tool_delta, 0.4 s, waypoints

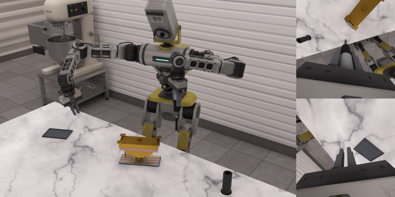R -407 871 1778, 17 97 17, -79 23 -57, 11. L 122 714 1545, -1 100 0, -36 0 93, 31. Base. Camera 1031, -1 41 91, 100 2 0

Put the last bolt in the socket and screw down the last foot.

R389570602478478533500 L500500499500500500490 B500500500
